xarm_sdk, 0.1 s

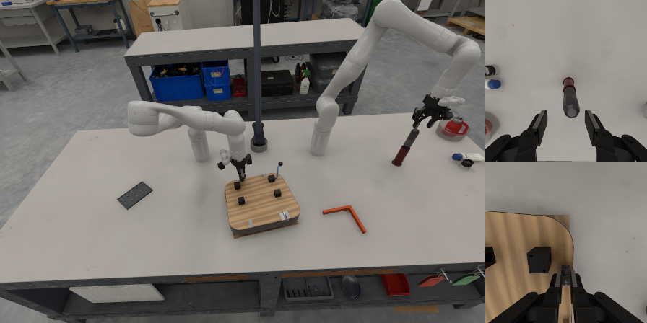R 311 -105 101, -1 4 -100, -98 -20 0, 11. L 191 732 261, -1 0 -100, 0 -100 0, 56. Camera 1043 -77 929, -71 -2 -71, 2 100 -5
right.set_servo_cartesian([310.6, -104.8, 100.7, 179.9, 2.3, -78.7])
right.set_gripper_position(109)
left.set_servo_cartesian([191.2, 731.8, 260.6, -179.8, 0.5, 0.0])
left.set_gripper_position(554)

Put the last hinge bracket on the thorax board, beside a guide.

right.set_servo_cartesian([310.6, -105.2, 98.7, 180.2, 4.3, -78.6])
right.set_gripper_position(65)
left.set_servo_cartesian([191.3, 731.8, 260.7, -179.8, 0.5, 0.0])
